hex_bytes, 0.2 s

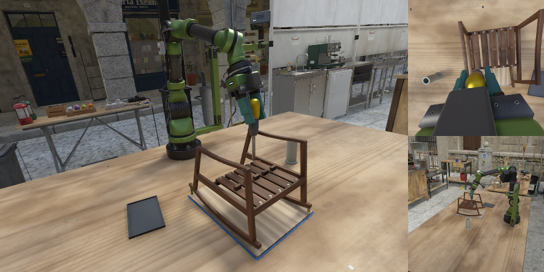R 129 167 567, 24 93 -29, -78 0 -63, 39. Camera 416, -3 35 94, 100 9 0

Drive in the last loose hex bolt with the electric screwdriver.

7FB80180D800800800B18
